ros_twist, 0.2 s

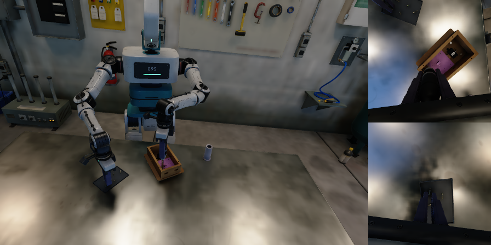R 603 -236 30, 0 0 -100, -87 -48 0, 9. L 568 30 162, 1 1 -100, -95 32 0, 34. Base. Camera 1312 -71 855, -80 20 -56, 19 98 9

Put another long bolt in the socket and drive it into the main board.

right_twist: {linear: {x: 0.000, y: 0.000, z: 0.000}, angular: {x: 0.00, y: 0.00, z: 0.00}}
right_gripper: {position: 0.010}
left_twist: {linear: {x: 0.001, y: 0.001, z: -0.005}, angular: {x: 0.00, y: 0.00, z: 0.00}}
left_gripper: {position: 0.024}
cmd_vel: {linear: {x: 0.000, y: 0.000}, angular: {z: 0.00}}
